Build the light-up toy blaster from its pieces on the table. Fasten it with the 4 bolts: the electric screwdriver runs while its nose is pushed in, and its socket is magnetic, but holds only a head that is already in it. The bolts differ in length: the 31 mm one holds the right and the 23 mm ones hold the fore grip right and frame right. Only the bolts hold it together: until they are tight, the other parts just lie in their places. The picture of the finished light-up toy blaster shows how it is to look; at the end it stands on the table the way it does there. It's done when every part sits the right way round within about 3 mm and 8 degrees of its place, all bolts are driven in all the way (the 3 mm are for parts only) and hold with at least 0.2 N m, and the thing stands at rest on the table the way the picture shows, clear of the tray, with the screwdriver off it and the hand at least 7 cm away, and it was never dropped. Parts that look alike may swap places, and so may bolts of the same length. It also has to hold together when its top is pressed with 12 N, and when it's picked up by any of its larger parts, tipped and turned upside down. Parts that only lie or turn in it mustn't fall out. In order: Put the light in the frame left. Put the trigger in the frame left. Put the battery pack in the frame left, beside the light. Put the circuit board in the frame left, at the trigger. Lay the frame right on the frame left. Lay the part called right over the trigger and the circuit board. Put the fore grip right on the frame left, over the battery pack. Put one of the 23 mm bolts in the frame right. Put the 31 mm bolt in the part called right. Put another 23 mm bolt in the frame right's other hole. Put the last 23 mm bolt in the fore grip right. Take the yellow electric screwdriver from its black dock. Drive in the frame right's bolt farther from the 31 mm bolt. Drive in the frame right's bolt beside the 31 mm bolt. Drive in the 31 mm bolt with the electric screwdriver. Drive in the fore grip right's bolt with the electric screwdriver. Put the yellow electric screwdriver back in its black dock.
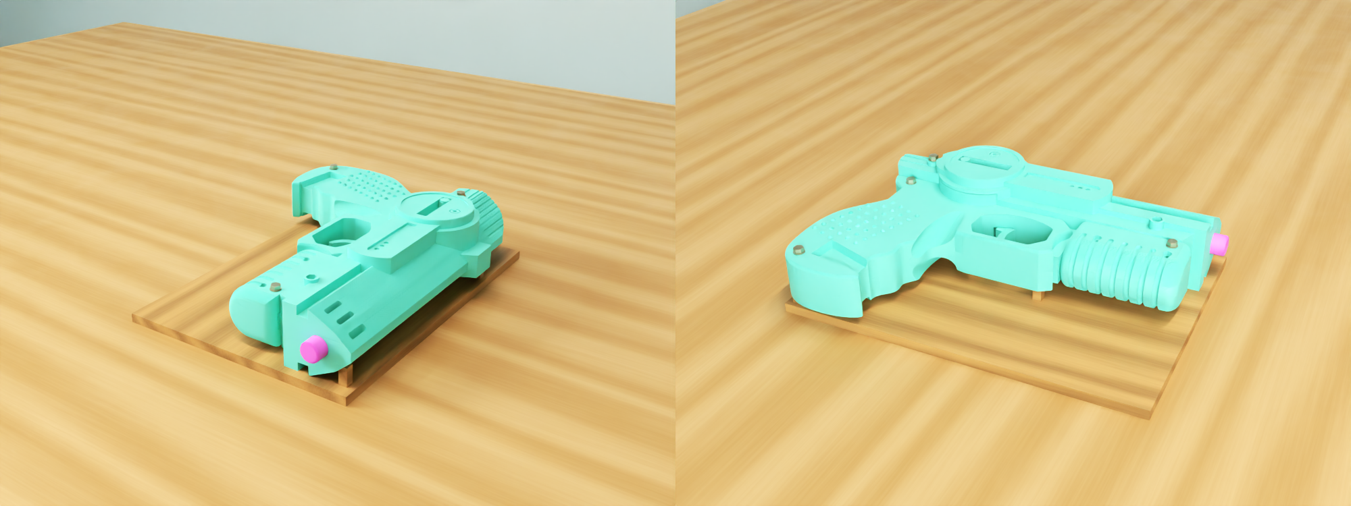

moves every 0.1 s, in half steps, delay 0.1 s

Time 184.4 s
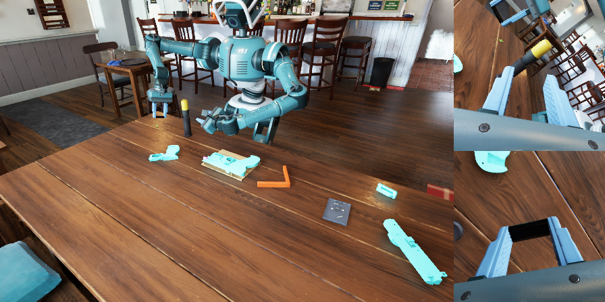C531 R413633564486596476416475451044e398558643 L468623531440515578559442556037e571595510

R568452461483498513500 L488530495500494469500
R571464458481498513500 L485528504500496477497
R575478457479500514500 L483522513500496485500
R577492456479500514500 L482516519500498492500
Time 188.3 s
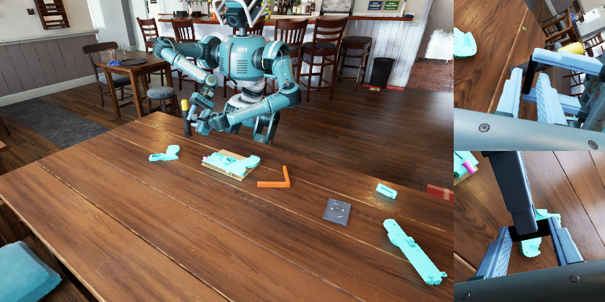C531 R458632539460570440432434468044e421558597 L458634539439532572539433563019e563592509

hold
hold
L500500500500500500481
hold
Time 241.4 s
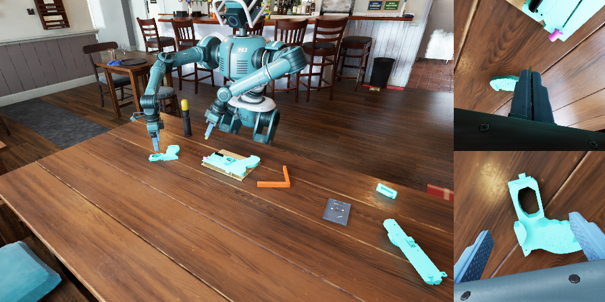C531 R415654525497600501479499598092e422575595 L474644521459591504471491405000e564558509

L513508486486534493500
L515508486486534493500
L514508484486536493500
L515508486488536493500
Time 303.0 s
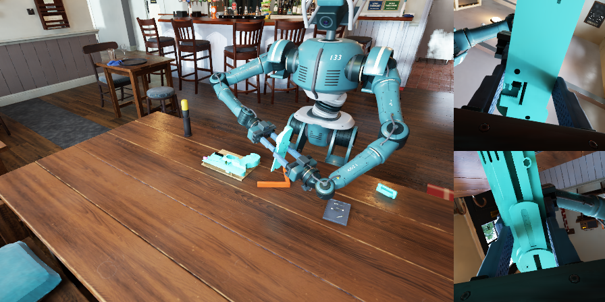C531 R549631472555530422582498557041e490598581 L549631469445477580417503444056e642610451

R500498500500500500460
hold
R500500500
hold
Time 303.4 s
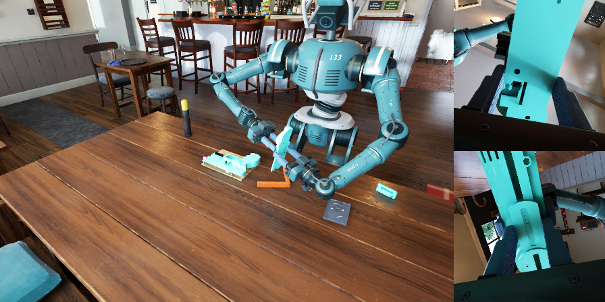C531 R549631472555530422582498557031e490598581 L549631469445477580417503444056e642610451

hold
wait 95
L500500500500500500515
L500500500500500500510
hold
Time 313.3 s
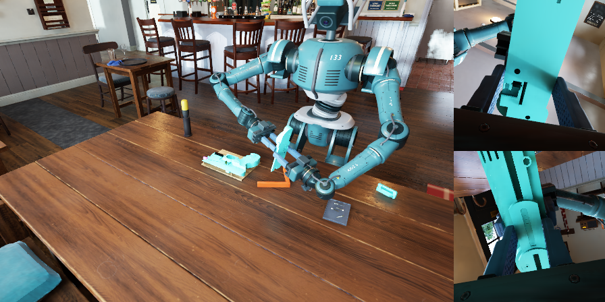C531 R549632473555530422582498557031e490598581 L549631469445477580417503444061e642610451

hold
L502502499
L507502494
L514506482
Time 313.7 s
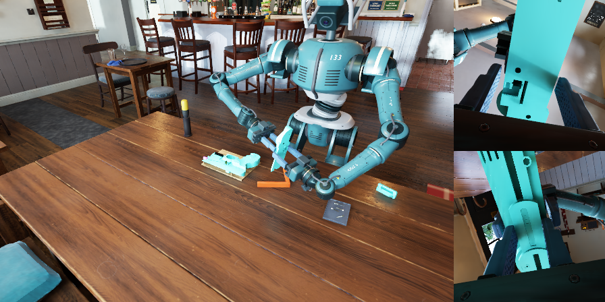C531 R549632472555530422582498557031e490598581 L549631469445477580417503444066e642610451

R498498501500500500500 L523510469
R495500503503500503500 L533514462498500499483
R486500508506498509500 L543516461492500494500e522486488
R476502511512498515500 L551516466487500491500
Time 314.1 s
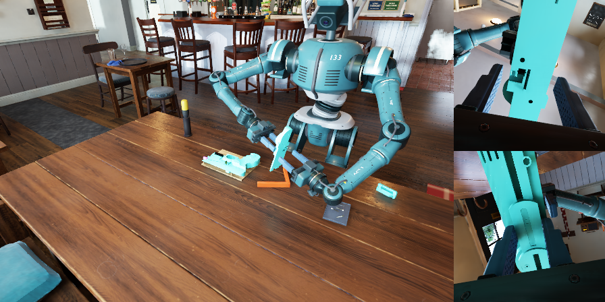C531 R548632473554532422582498557031e490597581 L555634463444478580417503444058e643610451

R463504516518496522500 L558516476480500487500
R452504521521496525500 L561516488475500484500
R447504527524496527500 L564516493472500481500
R445506527524494529500 L565516495470500479500
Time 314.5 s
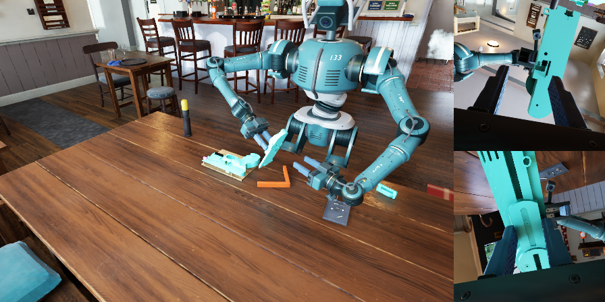C531 R540633477550551429581503559031e486579578 L567638459443496582418503443049e654605447

R445510527526494528500 L565518495470500479500e569446488
R445512527526494528500 L565518495470500479500
R445514527526492528500e513442486 L565518495470500479500
R445518527526492528500e508466492 L567518494470502479500
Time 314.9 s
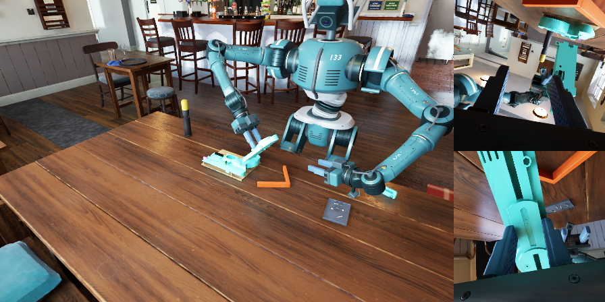C531 R529635482540572443577508564031e487559575 L581642458444523580419502442049e669594444

R445520527528492526500e505484495 L565518495470502479500
R445520527528492526500e500496494 L565516495470500479500
R445524527528490526500e498508494 L567516494470500479500
R443524528528490526500e498512492 L568512492470502479500
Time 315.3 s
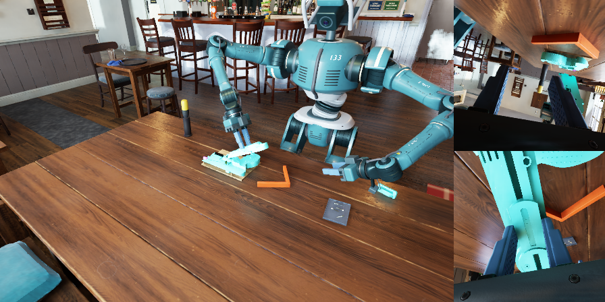C531 R517639488527588462571509570031e489555574 L594646457450548571419502442049e681585445

R444524530528490526500e499518490 L568514492469502477500
R444522530527490524500e499520488 L566514492469500477500
R446520529529490523500e498524486 L566514492470500479500
R447522527529490521500 L568512490470502479500
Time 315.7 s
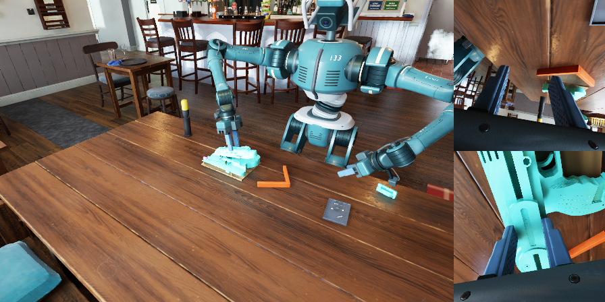C531 R505644494512598483564506577031e488558572 L609650455459571558419501442049e693578449

R452526523526490520500e503514474 L570514489470502479500
R460528519521492515500 L570514491470500479500
R473530516513494511500e500522485 L568512492470500479500
R484526509508496506500 L570512489471502477500
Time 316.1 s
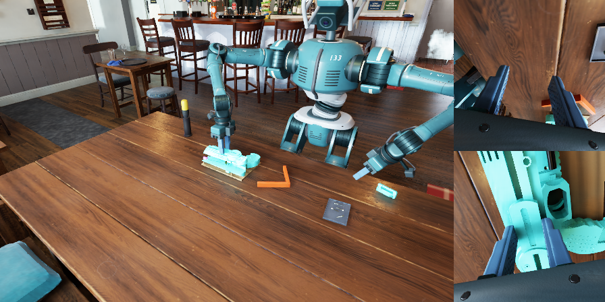C531 R496650498500600500558500581031e489562567 L624653453471587540419500442049e703575456

R495520503 L570512489471502477500
R500512500e500512500 L570512489470502479500
L570510489470502479500e537502538
L565508489471500479500
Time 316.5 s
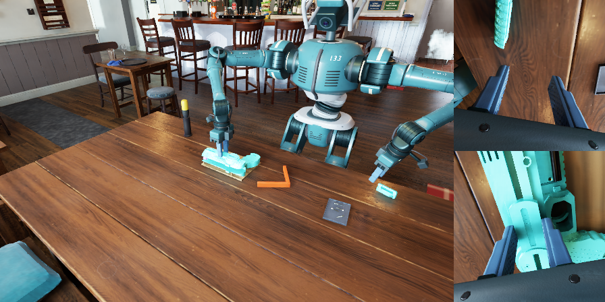C531 R495654499498600503557499582031e489565565 L639656450486597520418500443049e711575463

L558508491474500482500
R500502500 L548508493479500485500
L534504495487500489500
L518502497492500494500
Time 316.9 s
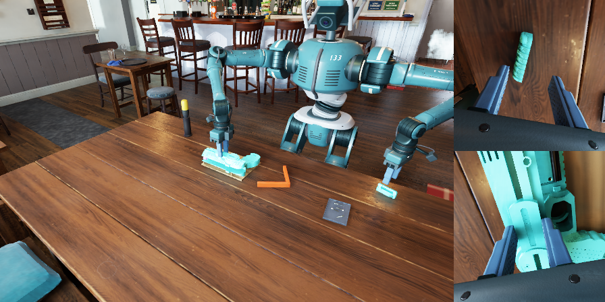C531 R495654499498600503557499582031e489565565 L650658448498600503418500442049e717575470

L508500500
hold
hold
hold
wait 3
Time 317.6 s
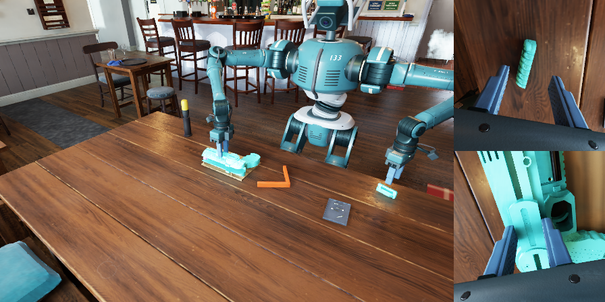C531 R495654499498600503557499582031e489565565 L652658448500600501418500443049e718575472

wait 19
R500500500499502502500
hold
R500500500
R500500500
R500502500
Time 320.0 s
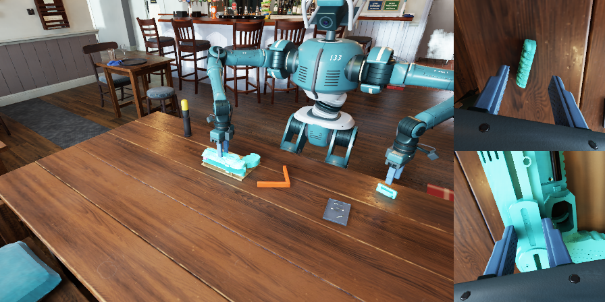C531 R495654499497600502558500582031e489565565 L652658448500600501418500443049e718575472

R499504498
R500504500
R500504500
hold
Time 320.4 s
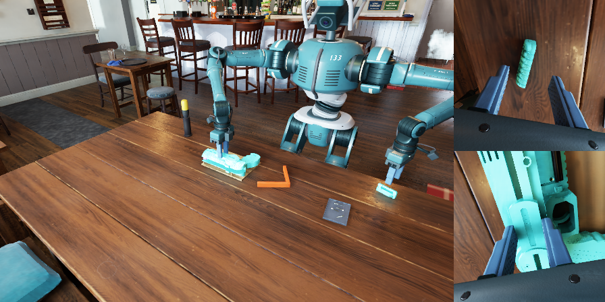C531 R495655499497600502558500581031e489565565 L652658448500600501418500442049e718575472

R500504500
hold
R500504500
R500502500
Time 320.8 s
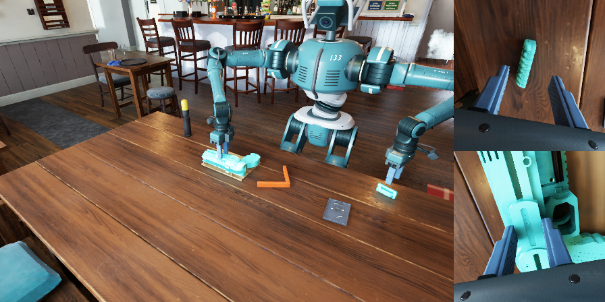C531 R495656499497600502558500581031e489566564 L652658448500600501418500443049e718575472

R502504499
R502504499
R500504500
R500502500
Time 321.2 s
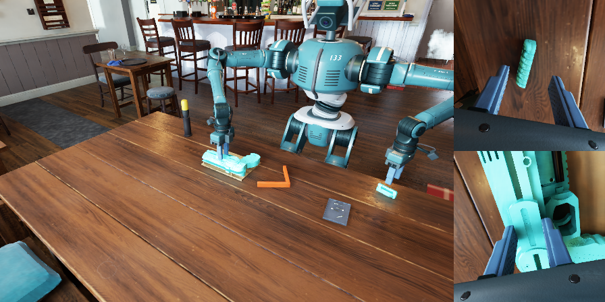C531 R495657499497600502558500582031e489566564 L652658448500600501418500443049e718575472

R500502500
R500504500
R500504500
R500504500
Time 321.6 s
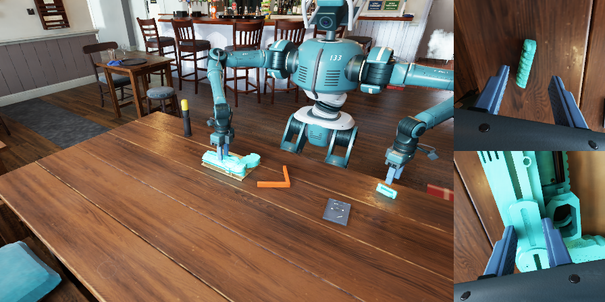C531 R495658499497600502558500581031e489567564 L652658448500600501418500443049e718575472

hold
R500506500
R498508501
R500500500
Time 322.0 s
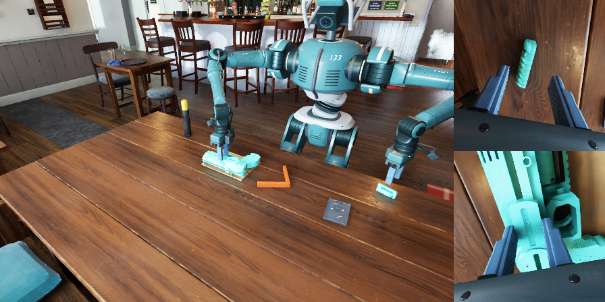C531 R495658499497600502558500581031e489567564 L652658448500600501418500442049e718575472

R500492500
hold
hold
hold
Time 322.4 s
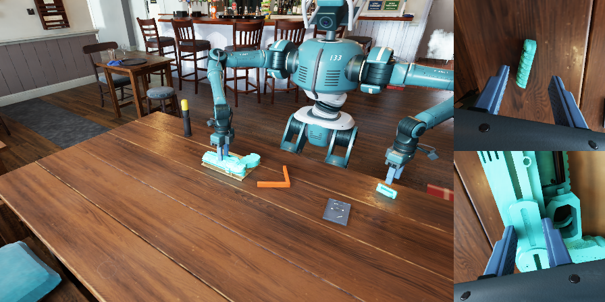C531 R495658499497600502558500582031e489567564 L652658448500600501418500443049e718575472

hold
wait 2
R500500500
hold
R500502500
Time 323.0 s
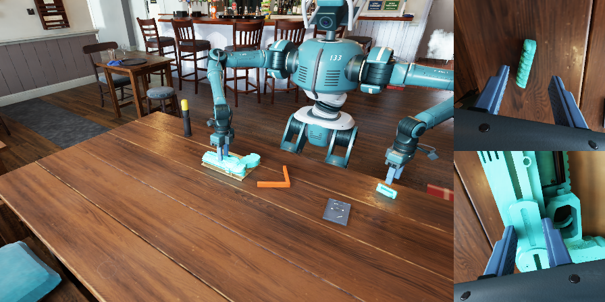C531 R495658499497600502558500581031e489567564 L652658448500600501418500443049e718575472

R500504500
R500504500
R500504500
R500506500
R500508500
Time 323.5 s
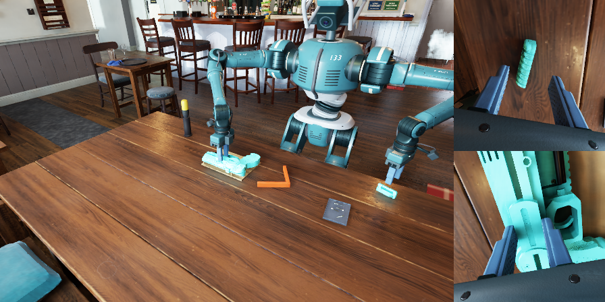C531 R495659499497600502558500582031e489568564 L652658448500600501418500443049e718575472

hold
R500500500
hold
hold
hold
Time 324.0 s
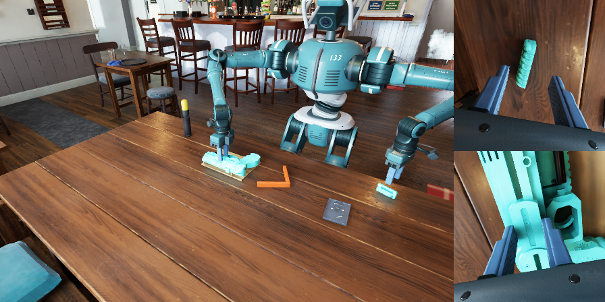C531 R495659499497600502558500581031e489568564 L652658448500600501418500442049e718575472

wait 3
R502502499
R502504499
hold
hold
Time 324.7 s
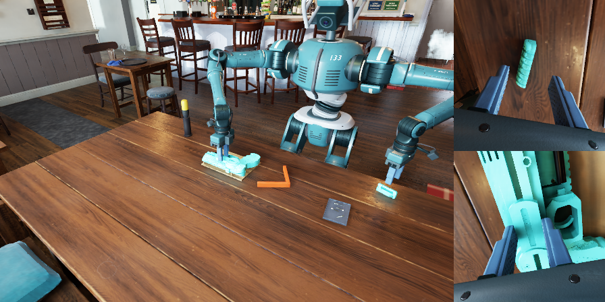C531 R495659499497600502558500581031e489568564 L652658448500600501418500443049e718575472

hold
hold
hold
hold
R501504502
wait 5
R500504500
hold
hold
R498504501
